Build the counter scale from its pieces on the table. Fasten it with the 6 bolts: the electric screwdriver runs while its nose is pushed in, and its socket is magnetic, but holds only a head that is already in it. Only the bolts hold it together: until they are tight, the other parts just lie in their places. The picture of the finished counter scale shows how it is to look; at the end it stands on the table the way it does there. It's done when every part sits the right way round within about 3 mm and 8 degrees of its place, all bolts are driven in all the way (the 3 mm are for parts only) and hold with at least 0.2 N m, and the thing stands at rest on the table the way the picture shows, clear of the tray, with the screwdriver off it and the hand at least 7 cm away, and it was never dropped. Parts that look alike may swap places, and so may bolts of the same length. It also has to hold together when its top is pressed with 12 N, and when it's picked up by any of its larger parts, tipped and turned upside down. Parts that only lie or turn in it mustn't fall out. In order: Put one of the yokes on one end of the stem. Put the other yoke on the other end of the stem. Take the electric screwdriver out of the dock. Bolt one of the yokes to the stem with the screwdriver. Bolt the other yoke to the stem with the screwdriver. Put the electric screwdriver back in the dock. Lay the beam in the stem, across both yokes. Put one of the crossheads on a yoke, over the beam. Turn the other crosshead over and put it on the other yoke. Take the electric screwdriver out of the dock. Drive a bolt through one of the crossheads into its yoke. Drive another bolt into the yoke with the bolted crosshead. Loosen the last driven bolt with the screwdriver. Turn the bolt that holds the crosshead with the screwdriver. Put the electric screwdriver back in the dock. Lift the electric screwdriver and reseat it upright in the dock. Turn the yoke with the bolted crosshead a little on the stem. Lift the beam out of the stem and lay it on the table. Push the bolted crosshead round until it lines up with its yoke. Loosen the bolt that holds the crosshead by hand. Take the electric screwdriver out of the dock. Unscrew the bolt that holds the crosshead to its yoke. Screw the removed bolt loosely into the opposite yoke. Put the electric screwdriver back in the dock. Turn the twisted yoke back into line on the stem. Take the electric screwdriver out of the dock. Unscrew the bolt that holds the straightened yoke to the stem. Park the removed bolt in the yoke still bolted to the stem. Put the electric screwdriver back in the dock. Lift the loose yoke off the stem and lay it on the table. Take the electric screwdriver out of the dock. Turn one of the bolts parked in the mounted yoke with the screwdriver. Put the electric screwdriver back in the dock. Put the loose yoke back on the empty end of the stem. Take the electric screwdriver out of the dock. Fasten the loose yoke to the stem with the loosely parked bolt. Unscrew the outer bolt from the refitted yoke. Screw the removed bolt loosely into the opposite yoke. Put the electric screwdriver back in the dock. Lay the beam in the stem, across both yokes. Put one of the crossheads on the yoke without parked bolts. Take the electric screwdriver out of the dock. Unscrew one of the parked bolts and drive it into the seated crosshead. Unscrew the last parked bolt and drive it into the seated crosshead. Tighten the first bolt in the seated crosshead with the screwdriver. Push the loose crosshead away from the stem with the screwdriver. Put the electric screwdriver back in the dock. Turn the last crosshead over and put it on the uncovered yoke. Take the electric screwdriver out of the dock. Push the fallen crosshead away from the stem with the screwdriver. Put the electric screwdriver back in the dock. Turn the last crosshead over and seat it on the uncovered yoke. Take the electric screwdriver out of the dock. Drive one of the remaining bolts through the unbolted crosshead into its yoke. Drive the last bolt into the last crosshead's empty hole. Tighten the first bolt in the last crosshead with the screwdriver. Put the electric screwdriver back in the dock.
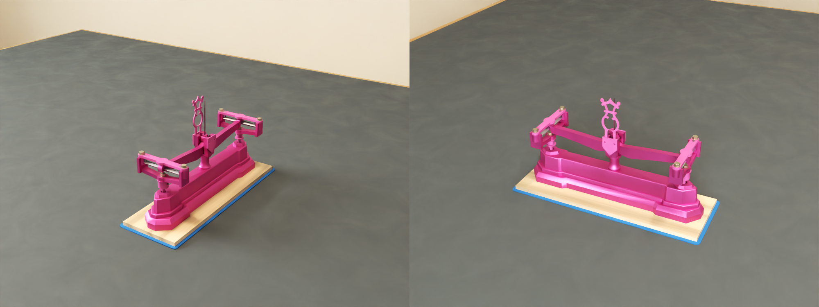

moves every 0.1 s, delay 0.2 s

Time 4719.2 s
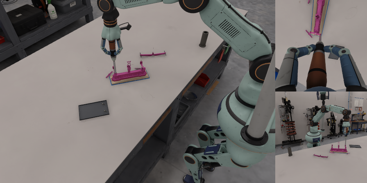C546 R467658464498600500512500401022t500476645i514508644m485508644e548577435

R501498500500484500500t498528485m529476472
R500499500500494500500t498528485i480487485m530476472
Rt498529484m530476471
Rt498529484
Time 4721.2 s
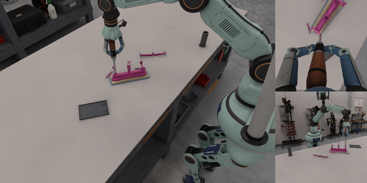C546 R467658464498600499540500408022t500475645i514508644m485508644e549577436

Rt498528485
Rt498529484m530475471
Rt498529484
Rt498529484
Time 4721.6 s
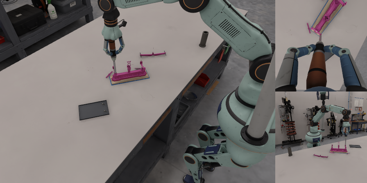C546 R467658464498600499540500408022t500475645i514508644m485508644e549577436

Rt498528485m529476472
Rt498528485
Rt498529484m530475471
Rt498529484
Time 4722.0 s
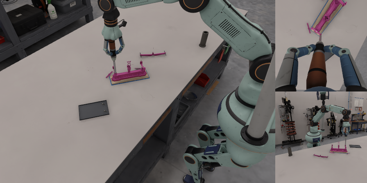C546 R467658464498600499540500408022t500475645i514508644m485508644e549577436

Rt498529484
R501498500t498528484m529475472
R500497500t498528484
R500495500t498529484
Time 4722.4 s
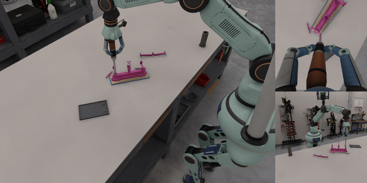C546 R467658464498600499540500408022t500475645i514508644m485508644e549577436

R500492500t498529484m530475471
R500491500500501500500t498529484
R500490500500505500500t498529484m529475472
R500490500500510500500t498529484
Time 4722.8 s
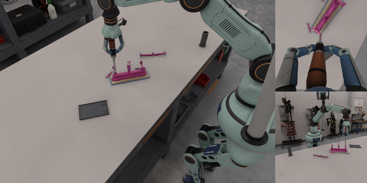C546 R467656464498600499539500408022t500475645i514508644m485508644e549576435

R500491500500517500500t498529484
R499494500499524500500t498529484
R499497500499529500500t498529484
R500500500499531500500t498529484
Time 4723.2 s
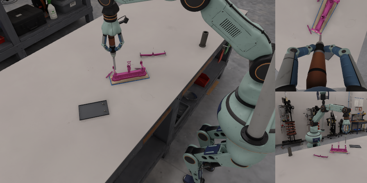C546 R467652464498600499515500401022t500475645i514508644m485508644e549576435

R500500500499532500500t498529484
R500500501499532500500t498529484
R500500501499533500500t498529484
R500500501499533500500t498529484
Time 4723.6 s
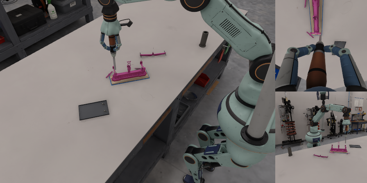C546 R466652464498600499467498406022t500475645i514508644m485508644e549576435

R500500501499532500500t498529484
R500500501499533500500t498529484
R500499501499533500500t498529484
R500499501499533500500t498529484
